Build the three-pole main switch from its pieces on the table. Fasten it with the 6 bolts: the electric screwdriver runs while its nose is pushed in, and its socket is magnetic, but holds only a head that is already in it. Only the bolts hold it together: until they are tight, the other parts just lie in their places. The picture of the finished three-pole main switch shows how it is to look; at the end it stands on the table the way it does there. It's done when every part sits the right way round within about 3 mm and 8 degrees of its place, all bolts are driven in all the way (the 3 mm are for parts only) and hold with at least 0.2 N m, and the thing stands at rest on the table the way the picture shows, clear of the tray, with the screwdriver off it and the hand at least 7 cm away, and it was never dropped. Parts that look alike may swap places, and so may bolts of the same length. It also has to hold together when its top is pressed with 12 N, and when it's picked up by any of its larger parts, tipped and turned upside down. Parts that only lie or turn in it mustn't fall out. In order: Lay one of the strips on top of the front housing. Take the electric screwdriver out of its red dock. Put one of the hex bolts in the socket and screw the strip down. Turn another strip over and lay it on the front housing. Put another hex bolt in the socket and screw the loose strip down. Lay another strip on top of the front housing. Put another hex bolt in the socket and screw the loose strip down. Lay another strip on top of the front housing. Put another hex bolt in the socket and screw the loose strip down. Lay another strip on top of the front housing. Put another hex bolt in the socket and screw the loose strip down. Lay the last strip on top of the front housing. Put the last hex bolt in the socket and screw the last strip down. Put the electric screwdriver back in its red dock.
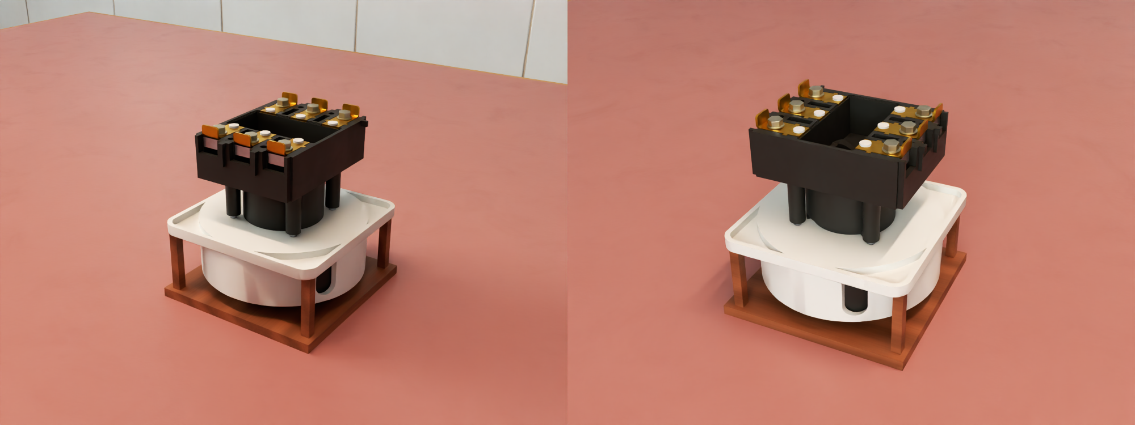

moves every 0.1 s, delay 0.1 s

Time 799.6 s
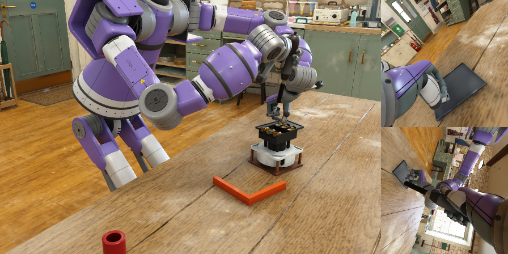C521 R583556520589539524478491597000t564596579i521534579m505530566r489529567e485572471 L580618570499600501548501412000t518459605i519446607m507455563r490457556e576539608

R523511532501500500500 L514490509500481500500
R524512533 L513492507500480500500
R522513530 L511493505500480501500
R518513525 L509494503499481501500
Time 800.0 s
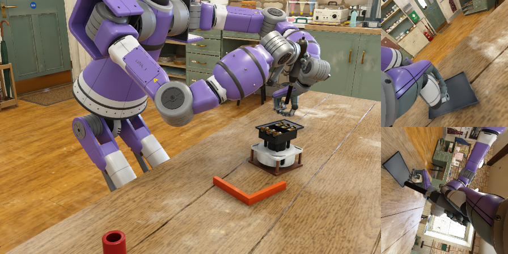C521 R593561534589539524478490597000t564596579i521534579m505530566r489529567e493572479 L586613574498600501570502428000t518459605i519446607m507455563r490457556e576536613

R512512517 L508494501498481501500
R505509509 L507494499497481502500
R501504503 L505494497495481503500t503483489
R500501501 L503494496494481504500e498498510
